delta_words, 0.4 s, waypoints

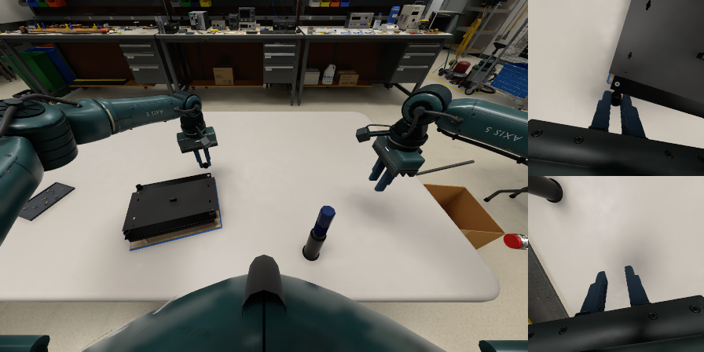R 300 361 339, -1 100 0, 0 0 100, 28. L -206 429 493, 1 100 0, -93 1 -36, 15. Base. Head 0 45. Camera 1294, 0 71 71, 100 0 0

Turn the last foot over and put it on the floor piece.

R left 1 tipaway 0 L left 1 down 5 away 1 tipaway 0 close 15 B500500500 E501500
